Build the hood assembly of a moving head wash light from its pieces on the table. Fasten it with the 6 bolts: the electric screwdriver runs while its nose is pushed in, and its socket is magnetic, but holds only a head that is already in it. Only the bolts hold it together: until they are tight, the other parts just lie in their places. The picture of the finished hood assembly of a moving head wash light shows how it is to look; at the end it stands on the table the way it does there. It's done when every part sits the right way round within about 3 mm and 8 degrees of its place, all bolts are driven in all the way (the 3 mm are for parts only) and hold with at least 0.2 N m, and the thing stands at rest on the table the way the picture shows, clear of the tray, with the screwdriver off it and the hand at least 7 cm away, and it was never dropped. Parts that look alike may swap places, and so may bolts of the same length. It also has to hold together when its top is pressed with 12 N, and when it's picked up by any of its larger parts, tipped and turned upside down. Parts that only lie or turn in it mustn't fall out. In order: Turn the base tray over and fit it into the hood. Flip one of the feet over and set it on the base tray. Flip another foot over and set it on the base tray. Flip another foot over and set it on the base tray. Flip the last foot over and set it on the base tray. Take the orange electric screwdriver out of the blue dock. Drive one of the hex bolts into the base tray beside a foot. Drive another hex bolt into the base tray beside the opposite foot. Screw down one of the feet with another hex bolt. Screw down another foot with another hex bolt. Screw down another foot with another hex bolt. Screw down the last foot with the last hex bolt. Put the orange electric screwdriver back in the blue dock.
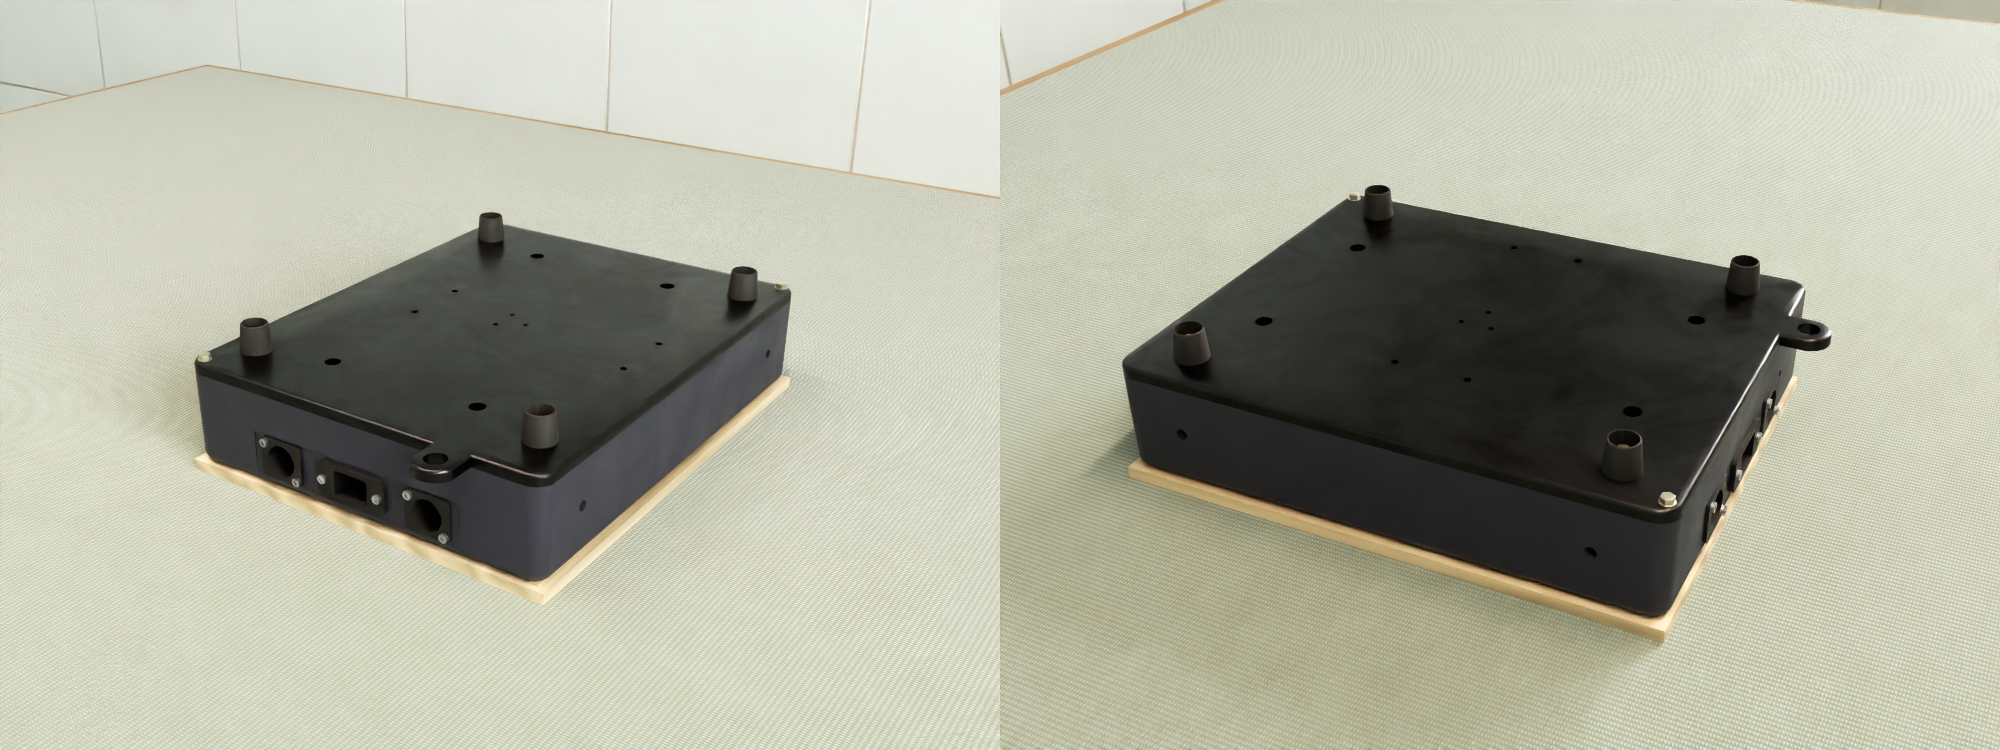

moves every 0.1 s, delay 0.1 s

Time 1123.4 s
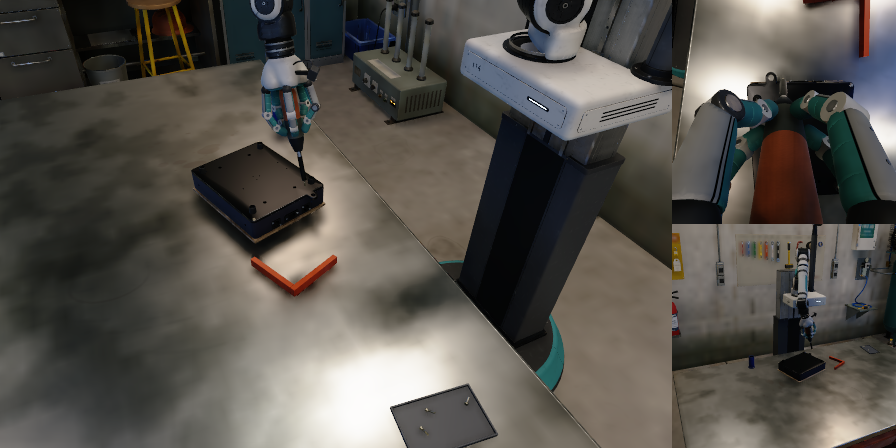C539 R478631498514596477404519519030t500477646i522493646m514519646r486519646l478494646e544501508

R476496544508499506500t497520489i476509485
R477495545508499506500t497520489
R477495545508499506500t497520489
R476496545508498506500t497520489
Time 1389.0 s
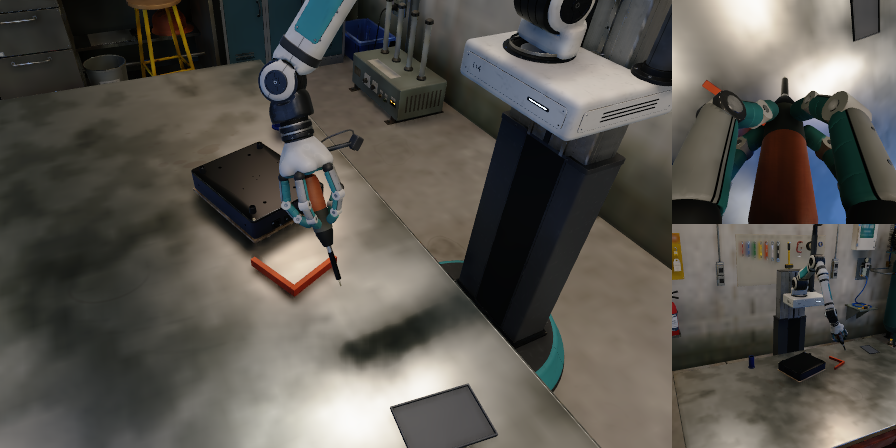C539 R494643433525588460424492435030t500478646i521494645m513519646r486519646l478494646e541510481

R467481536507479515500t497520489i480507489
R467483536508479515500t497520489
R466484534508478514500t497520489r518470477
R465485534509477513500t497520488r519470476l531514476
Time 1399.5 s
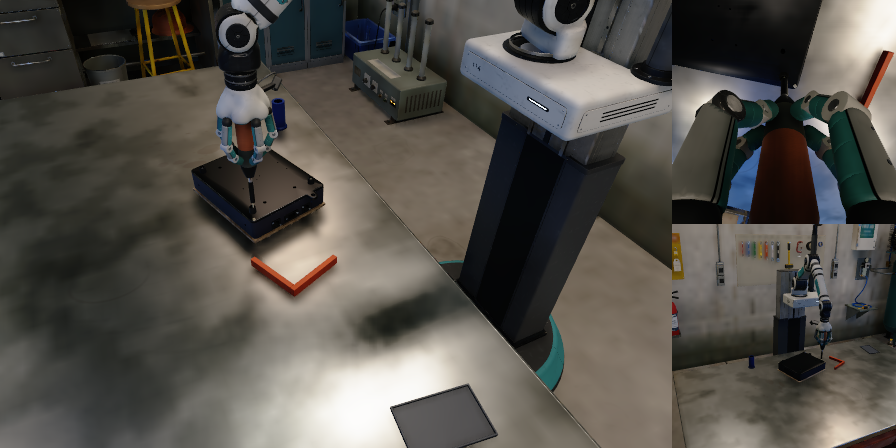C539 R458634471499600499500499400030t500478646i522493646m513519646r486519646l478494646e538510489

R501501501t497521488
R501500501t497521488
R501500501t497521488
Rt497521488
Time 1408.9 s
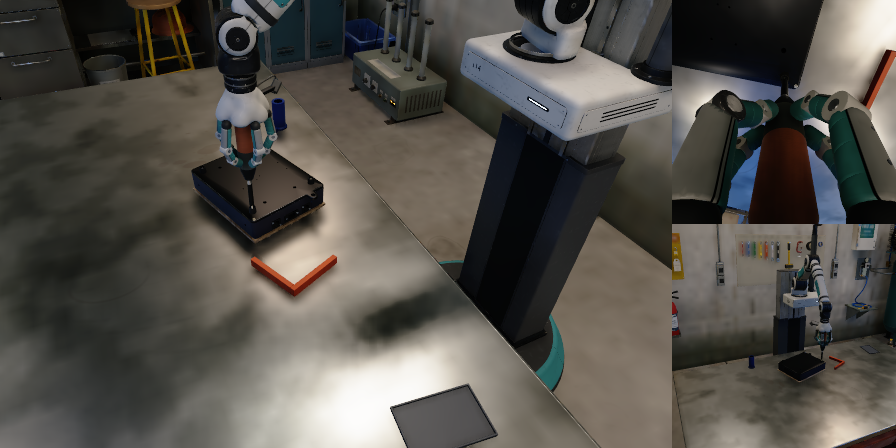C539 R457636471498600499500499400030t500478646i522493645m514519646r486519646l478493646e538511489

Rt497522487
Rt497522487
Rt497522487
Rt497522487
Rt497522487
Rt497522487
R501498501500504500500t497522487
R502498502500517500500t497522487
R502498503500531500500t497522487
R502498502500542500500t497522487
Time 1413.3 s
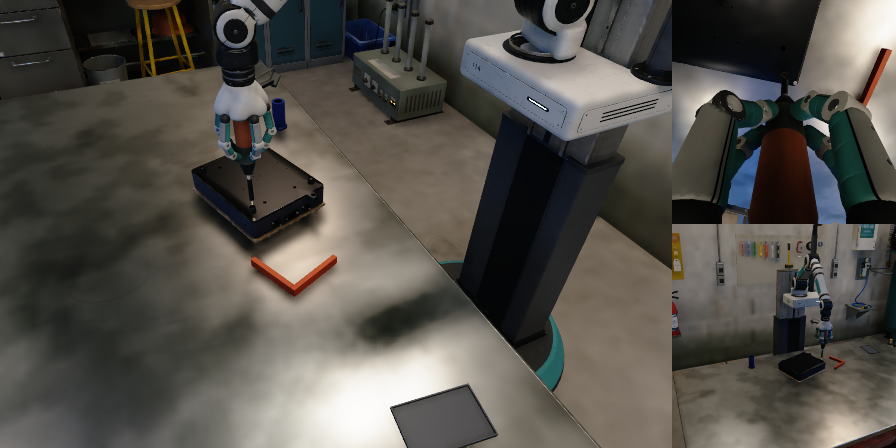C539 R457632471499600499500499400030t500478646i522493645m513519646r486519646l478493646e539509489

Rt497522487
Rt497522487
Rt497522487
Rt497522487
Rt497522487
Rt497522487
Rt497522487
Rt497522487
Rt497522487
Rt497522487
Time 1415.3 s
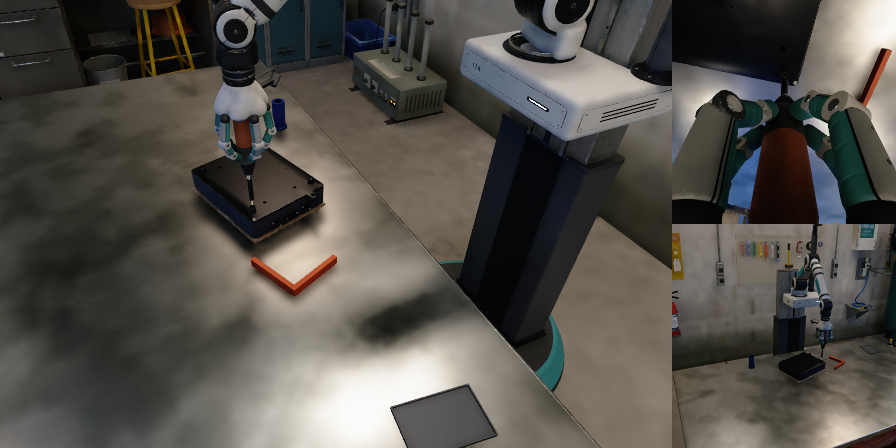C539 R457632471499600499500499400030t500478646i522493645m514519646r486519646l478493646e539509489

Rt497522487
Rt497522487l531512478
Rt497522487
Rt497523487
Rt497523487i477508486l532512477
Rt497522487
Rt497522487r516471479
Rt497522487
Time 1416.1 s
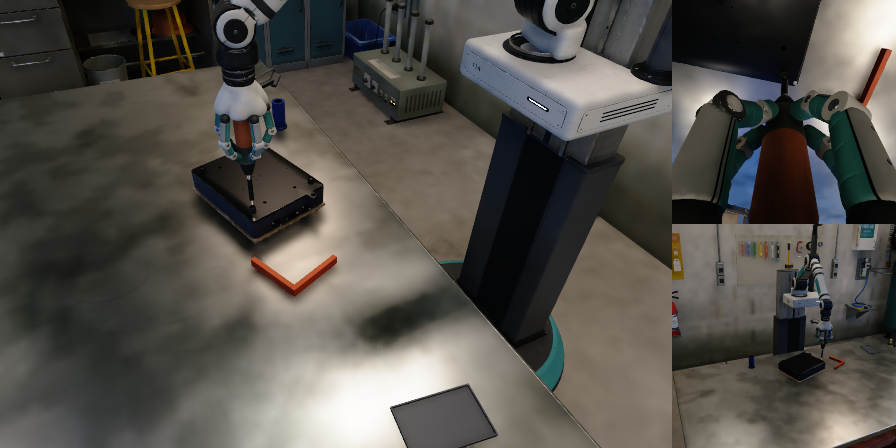C539 R457632471499600499500499400030t500478646i522493645m514519646r486519646l478493646e539509489

Rt497522487
Rt497522487
Rt497522487
Rt497522487
Rt497522487
Rt497522487
Rt497522487
Rt497523487
Rt497523487
Rt497522487
Rt497522487
Rt497522487
Rt497523487
Rt497523487
Rt497522487
Rt497522487
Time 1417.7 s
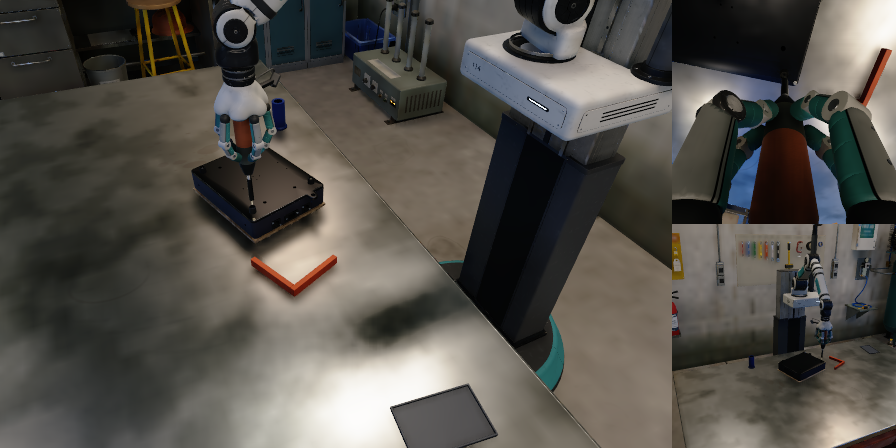C539 R457632471499600499500499400030t500478646i522493645m514519646r486519646l478493646e539509489

Rt497523487
Rt497523487
Rt497522487
Rt497522487m481477482
Rt497523487
Rt497523487
Rt497523487
R501499501500499501500t497522487
R502501502t497522487
R502502502t497523487
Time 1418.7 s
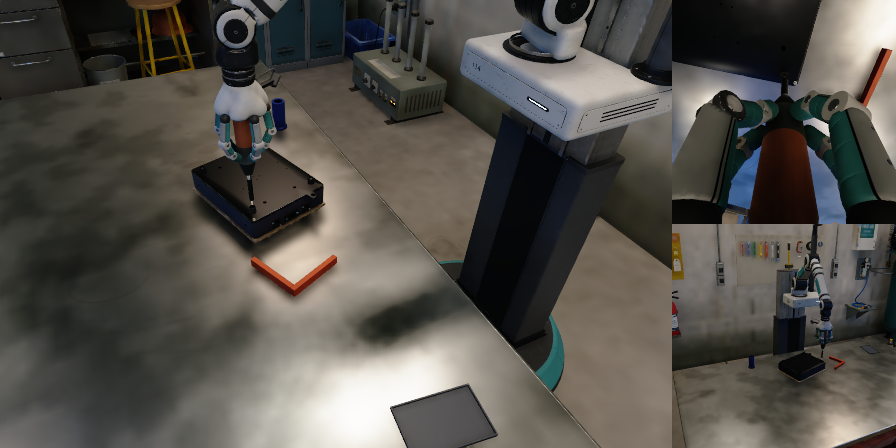C539 R457632471498600499500499400030t500478646i522493645m514519646r486519646l478493646e539509489

R501502502t497523487
R501502501t497523487
R501502501t497522487
R502501501t497522487l532511478
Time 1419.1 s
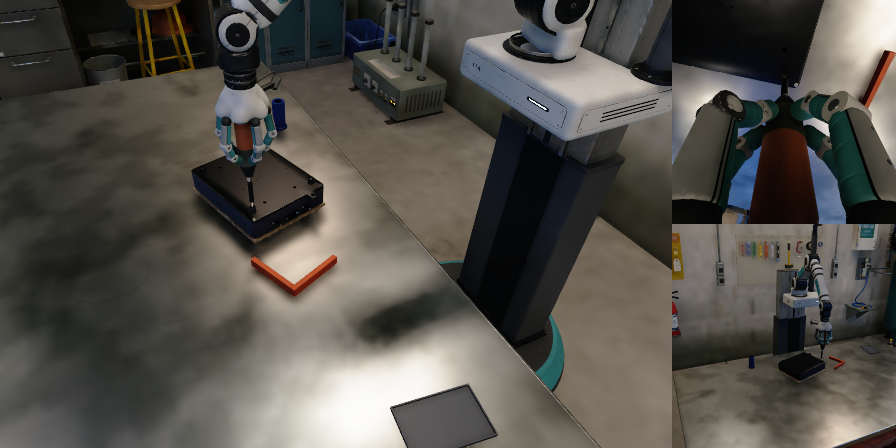C539 R457634471498600499501499400030t500478646i522493645m514519646r486519646l478493646e538510489

R501501501t497523487
R501501501t497523487
R501501501t497523487
Rt497523487
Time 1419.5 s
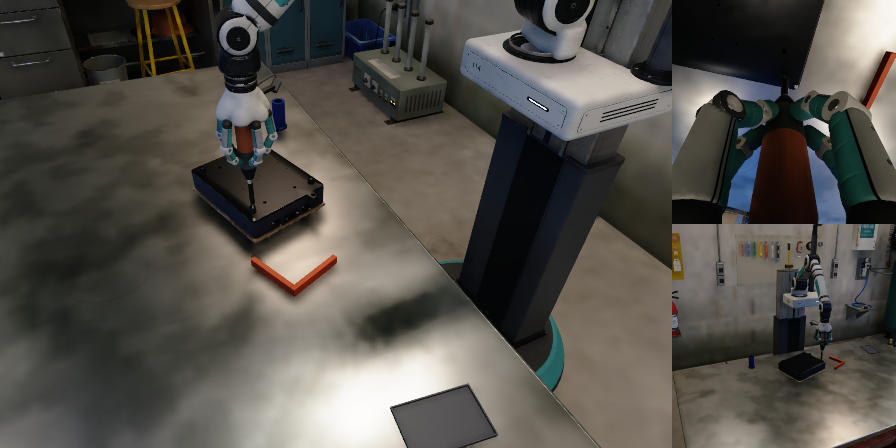C539 R458636471498600499501499400030t500478646i522493645m513519646r486519646l478493646e538510489

Rt497523487l531512478
R501499500t497523487
Rt497523487
Rt497523487
Rt497523487
Rt497523487
Rt497523487
Rt497523487
Rt497523487i477507486
Rt497523487
Rt497523487
Rt497523487
Rt497523487
Rt497523487l531513478
Rt497523487
Rt497523486
Rt497523487
Rt497523487
Rt497523487
Rt497523487
Rt497523487
Rt497523487
Rt497523487
Rt497523487
Rt497523487
Rt497523487
Rt497523487
Rt497523487
Rt497523487
Rt497523487l531512478
Rt497523486
Rt497523486
Rt497523486
Rt497523487
Rt497522487
Rt497522487
Rt497523486
Rt497523486
Rt497523487
Rt497522487
R501499501500501500500t497522486
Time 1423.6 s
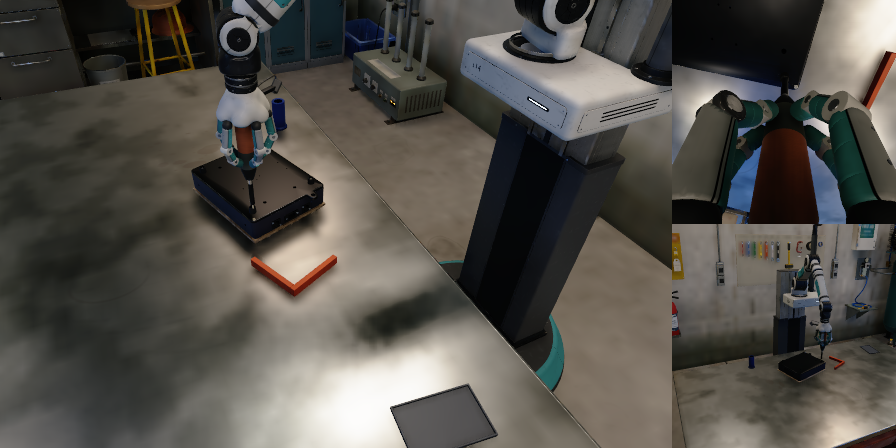C539 R458636471498600499501499400030t500478646i522493645m514519646r486519646l478493646e538510489

R500499500500511500500t497523486
R499498499499525500500t497523487
R500498499500538501500t497522487
R501498500500546501500t497522487
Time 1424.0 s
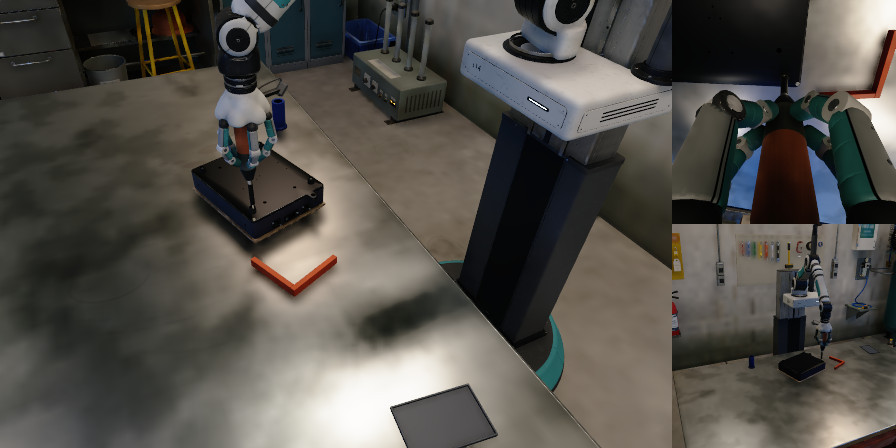C539 R457636471498600499476499403030t500478646i522493645m514519646r486519646l478493646e538511489

R501498499500550500500t497522487
R501498499499552500500t497522487
R501498500500527500500t497522487
R501498501500487500500t497522487
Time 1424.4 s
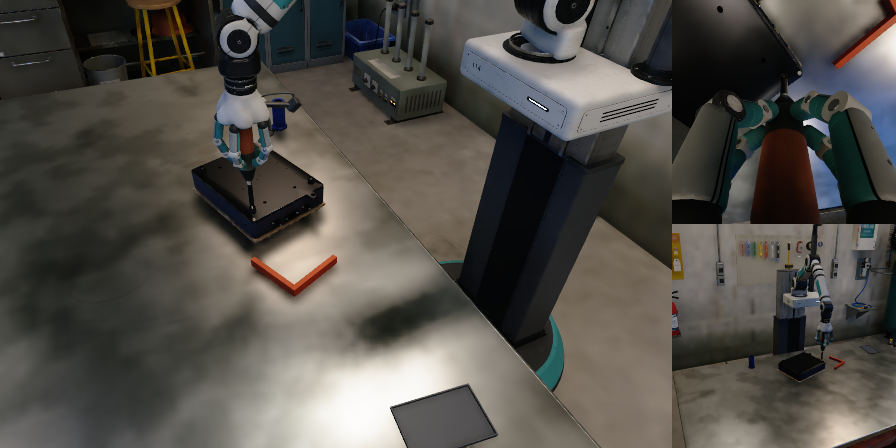C539 R457636470498600501419499441030t500478646i522493645m514519646r486519646l478493646e538511488

R500498501500461500500t497522487
R500498501500453500500t497522487
R500498502499452500500t497522487
R501499502499453500500t497522487
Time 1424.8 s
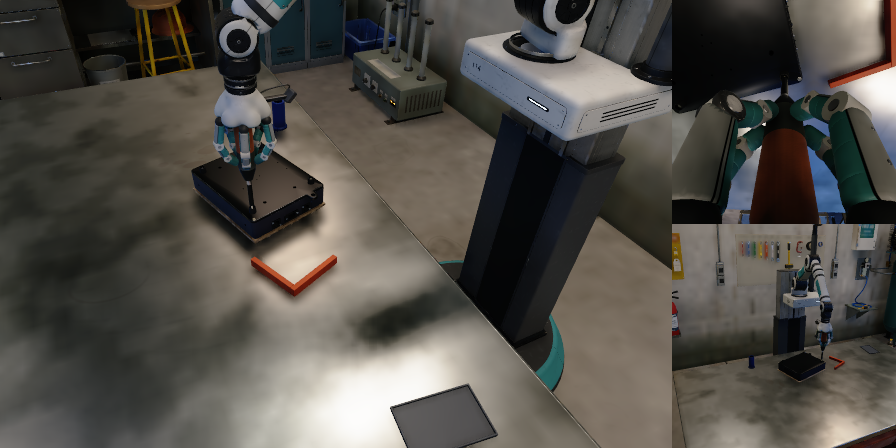C539 R457636471498600500469499405030t500478646i522493645m514519646r486519646l478493646e538511489

R502499502500465500500t497522487
R502499501500484500500t497522487
R501499501500496500500t497522487
Rt497522487
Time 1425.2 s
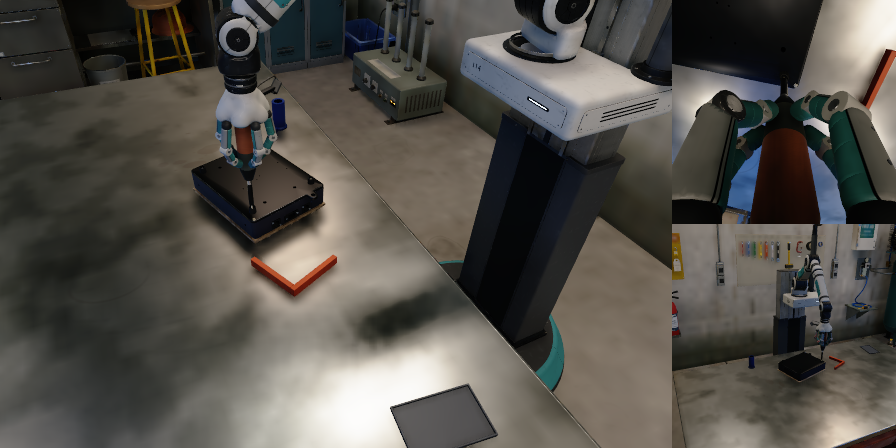C539 R457636471498600499500499400030t500478646i522493645m514519646r486519646l478493646e538511489

Rt497522487
Rt497522487
Rt497522487
Rt497522487
Rt497522487
Rt497522487
Rt497522487
Rt497522487
Rt497522487
Rt497522487
Rt497522487
Rt497522487
Rt497522487
Rt497522487
Rt497522487m481476481
Rt497522487
Rt497522487
Rt497522487
Rt497522487
Rt497522487
Rt497522487
Rt497522487
Rt497522487
Rt497522487
Rt497522487
Rt497522487
Rt497522487
Rt497522487
Rt497522487
Rt497522487
Rt497522487
Rt497522487
Rt497522487
Rt497522487
Rt497522487
Rt497522487
Rt497522487
Rt497522487
Rt497522487
Rt497522487
Rt497522487
Rt497522487l531513478
Rt497522487
Rt497522487
Rt497522487
R501499501500505500500t497522487
R503499501500519500500t497522487
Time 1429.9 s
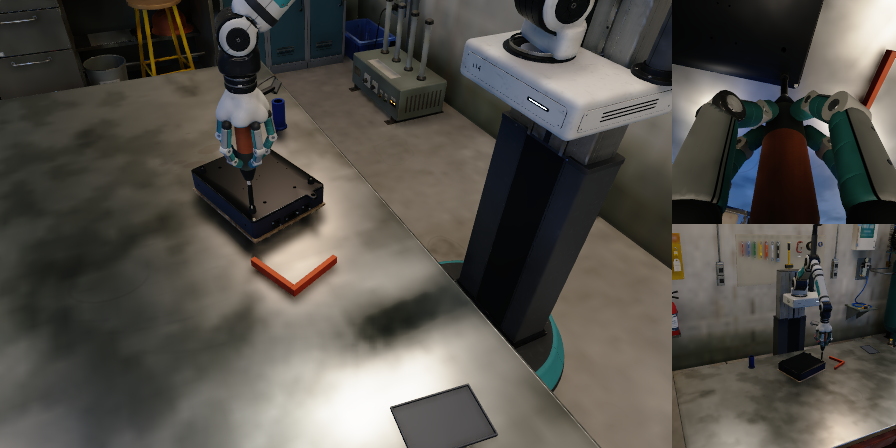C539 R457636471498600499500499400030t500478646i522493645m514519646r486519646l478493646e538511489

R504498502500533500500t497522487
R503498501500544500500t497522487
R502498500500549500500t497522487
R501499500500551500500t497522487
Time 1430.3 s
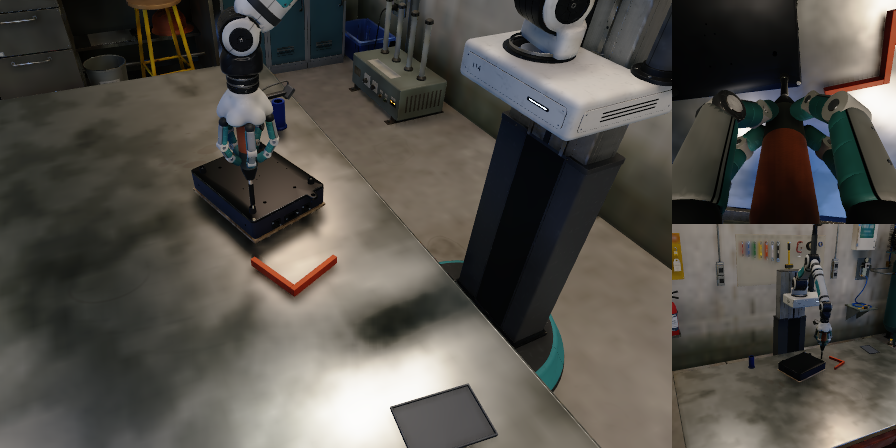C539 R458636471497600500458499409030t500478646i522493645m514519646r486519646l478493646e538510489

R501499500500540500500t497522487
R501499501500504500500t497522487l531512478
R501498501500470500500t497522487
R500498502500455500500t497522487
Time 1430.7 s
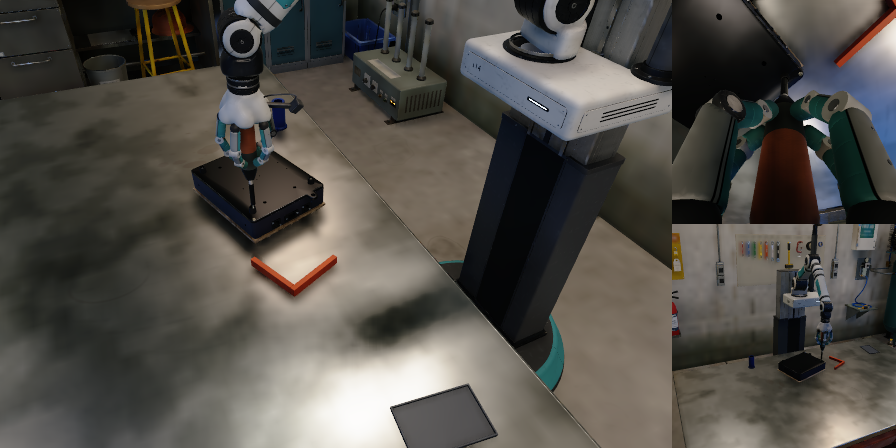C539 R458636471497600501422498437030t500478646i522493645m514519646r486519646l478493646e538510489

R500499501500452500500t497522487r517471478
R499499501500452500500t497522487
R499499501500458500500t497522487
R500499501500476500500t497522487
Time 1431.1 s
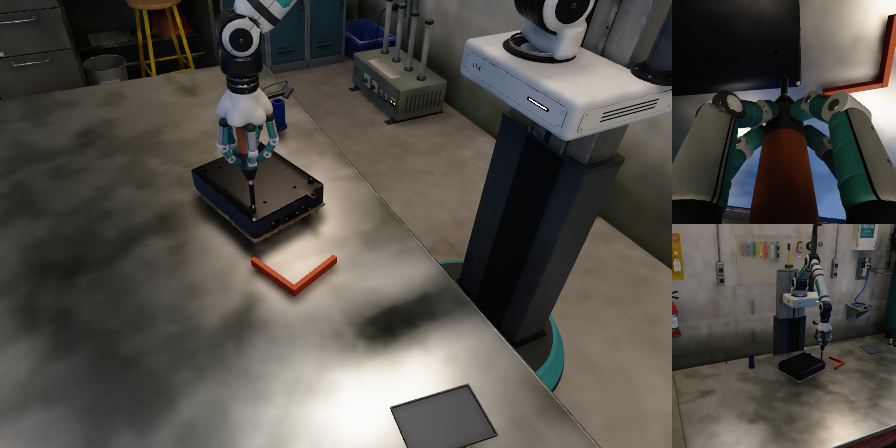C539 R458636471497600500479499402030t500478646i522493645m514519646r486519646l478493646e538510489

Rt497522487
R501499501500499500500t497522487
Rt497522487
Rt497522487
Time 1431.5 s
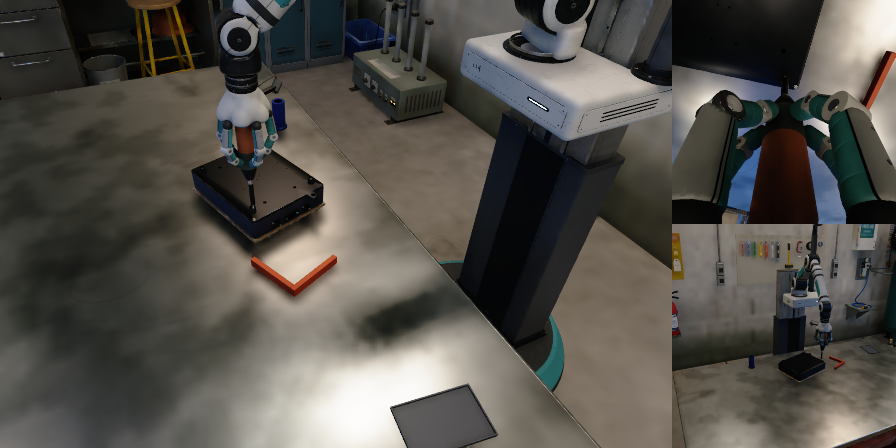C539 R458636471498600499500499400030t500478646i522493645m514519646r486519646l478493646e538510489

Rt497522487
Rt497522487
R501497500t497522487
R500494500t497522487
R500491500t497522487
R500489500t497522487
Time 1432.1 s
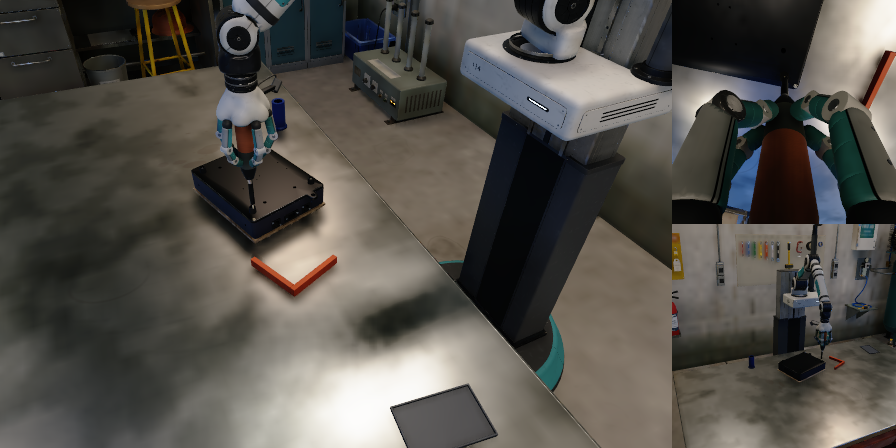C539 R457634471498600499500499400030t500478646i522493645m514519646r486519646l478493646e538510489

R501491500t497522487
R501493500t497522487
Rt497522487
Rt497522487
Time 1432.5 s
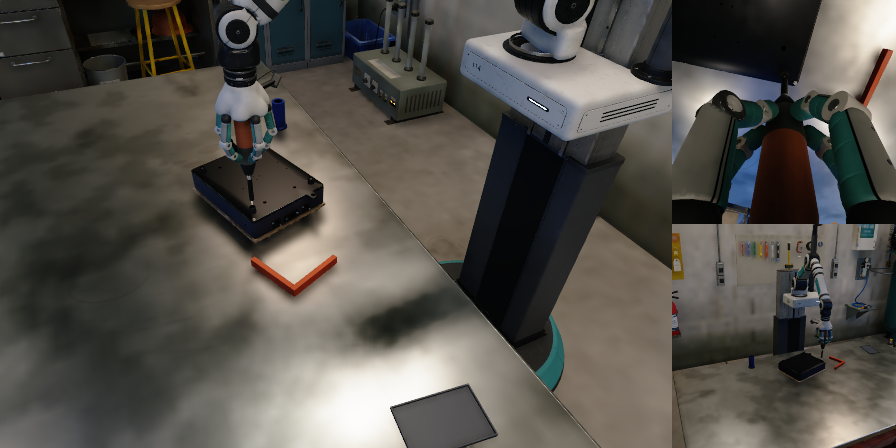C539 R458632471498600499500499400030t500478646i522493645m514519646r486519646l478493646e539509489

Rt497522487
Rt497522487
Rt497522487
Rt497522487
Rt497522487
Rt497522487
Rt497522487
Rt497522487
Rt497522487
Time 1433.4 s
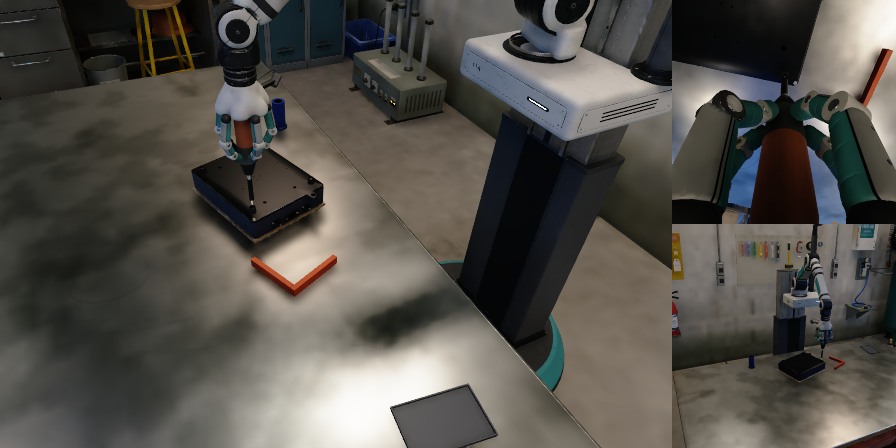C539 R458632471498600499500499400030t500478646i522493645m514519646r486519646l478493646e539509489

Rt497522487
Rt497522487
Rt497522487
Rt497522487
Rt497522487
Rt497522487
Rt497522487
Rt497522487
Rt497522487
Rt497522487
Rt497522487
Rt497522487
Rt497522487
Rt497522487
Rt497522487
Rt497522487
Rt497522487
Rt497522488l531513478
Rt497522488
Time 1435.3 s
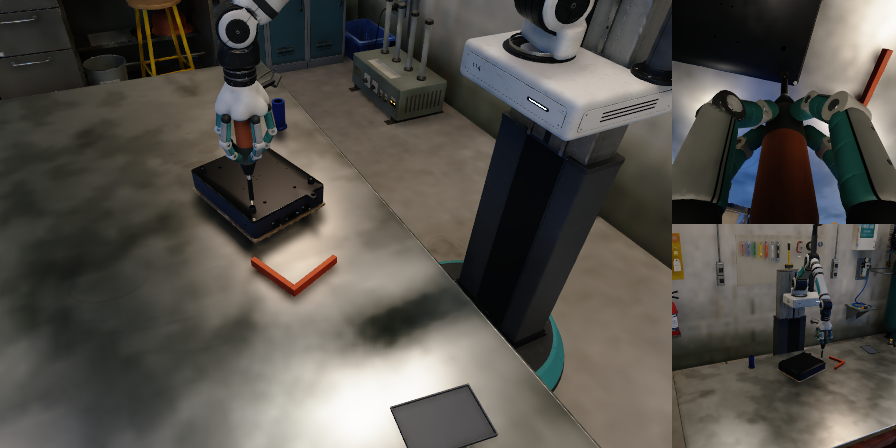C539 R458632471498600499500499400030t500478646i522493645m514519646r486519646l478493646e539509489

Rt497522488
Rt497522487r517470477
Rt497522487
Rt497522487r517470478
Rt497522487
Rt497522487
Rt497522487
Rt497522487
Rt497522487
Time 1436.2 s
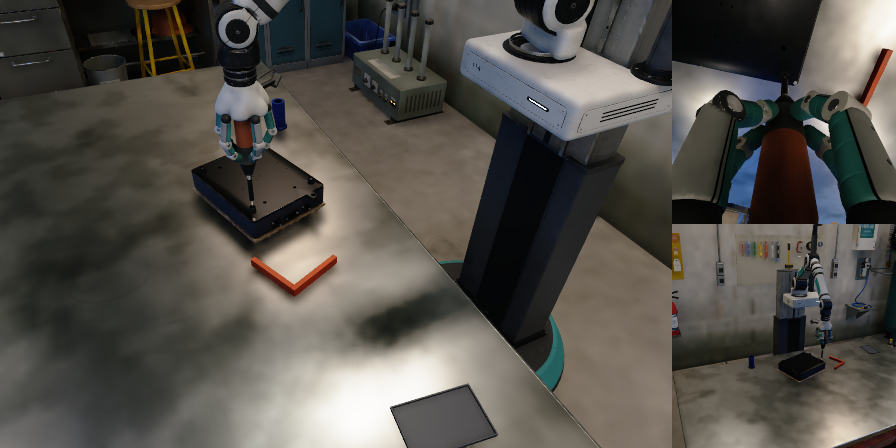C539 R458632471498600499500499400030t500478646i522493645m514519646r486519646l478493646e539509489

Rt497522487
Rt497522487
Rt497522487
Rt497522487
Rt497522487
Rt497522487
Rt497522487
Rt497522487
Rt497522487l531512478
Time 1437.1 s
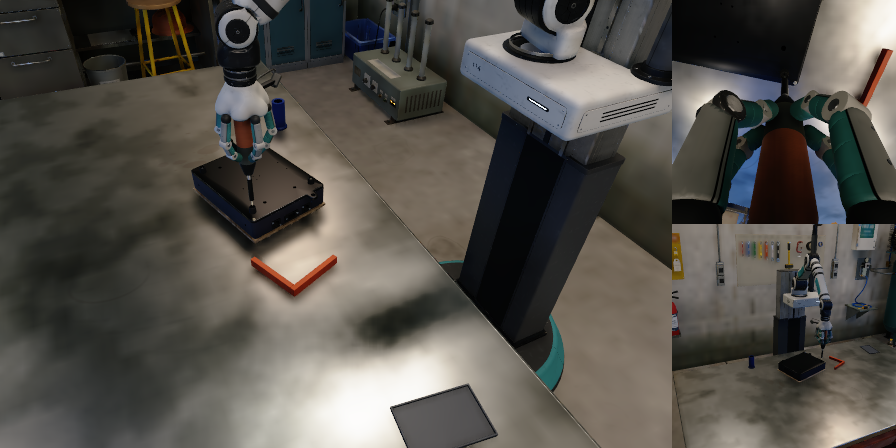C539 R458632471498600499500499400030t500478646i522493645m514519646r486519646l478493646e539509489

Rt497522487
Rt497522487
Rt497522487
Rt497522487
Rt497522487
Rt497522487
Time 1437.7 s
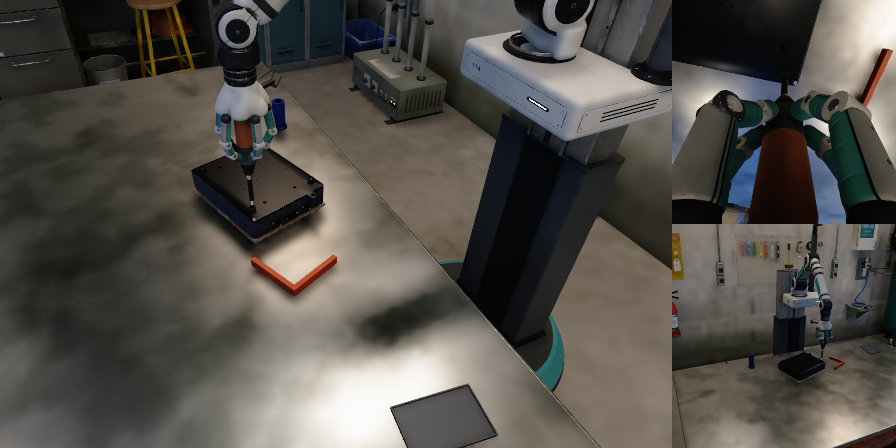C539 R458632471498600499500499400030t500478646i522493645m514519646r486519646l478493646e539509489

Rt497522487
Rt497522487
Rt497522487
Rt497522487
Rt497522487i478507487
Rt497522487
Rt497522487
Rt497522487
Rt497522487
Rt497522487
Rt497522487
Rt497522487
Rt497522487
Rt497522487
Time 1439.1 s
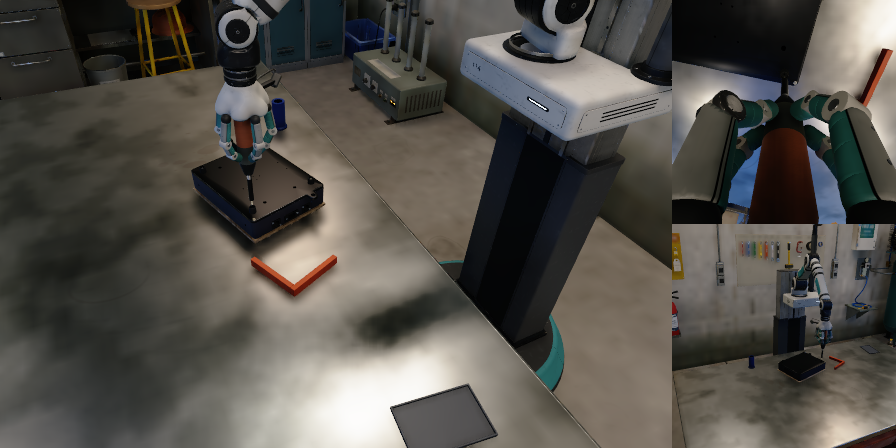C539 R458632471498600499500499400030t500478646i522493645m514519646r486519646l478493646e539509489

Rt497522487l531513478
Rt497522487
Rt497522487
Rt497522487
Rt497522487
Rt497522487
Rt497522487
Rt497522487
R501499501t497522487
R501501502t497522487
